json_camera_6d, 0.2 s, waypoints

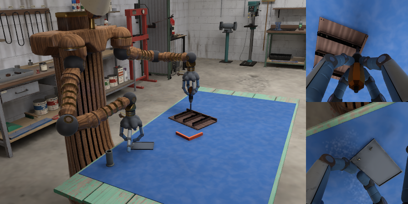R -130 246 1766, 3 94 33, 100 -1 -7, 6, tips 0 -13 163, 146 0 157, 0 13 163, -146 0 158. L 300 -71 2236, 3 95 30, -25 -29 92, 24, tips 0 20 179, 21 0 178, 0 -24 179, -21 -1 178. Base. Camera 866, -3 -94 -33
{"right": {"position": [-0.130, 0.246, 1.766], "rotation": [0.067, -0.335, 0.940, 0.997, -0.006, -0.074], "gripper": 0.006, "thumb": [0.000, -0.013, 0.163], "index": [0.146, 0.000, 0.157], "middle": [0.000, 0.013, 0.163], "ring": [-0.146, 0.000, 0.158]}, "left": {"position": [0.300, -0.071, 2.236], "rotation": [-0.967, 0.108, -0.230, -0.252, -0.287, 0.924], "gripper": 0.024, "thumb": [0.000, 0.020, 0.179], "index": [0.021, 0.000, 0.178], "middle": [0.000, -0.024, 0.179], "ring": [-0.021, -0.001, 0.178]}, "base": [0.000, 0.000, 0.000]}

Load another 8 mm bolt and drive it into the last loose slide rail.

{"right": {"position": [-0.130, 0.246, 1.767], "rotation": [0.067, -0.335, 0.940, 0.997, -0.006, -0.074], "gripper": 0.006, "thumb": [0.000, -0.013, 0.163], "index": [0.146, 0.000, 0.158], "middle": [0.000, 0.013, 0.163], "ring": [-0.146, 0.000, 0.158]}, "left": {"position": [0.300, -0.068, 2.236], "rotation": [-0.967, 0.107, -0.230, -0.251, -0.286, 0.925], "gripper": 0.009, "thumb": [0.002, -0.007, 0.162], "index": [-0.007, 0.000, 0.161], "middle": [-0.001, 0.015, 0.153], "ring": [0.009, 0.000, 0.159]}, "base": [0.000, 0.000, 0.000]}
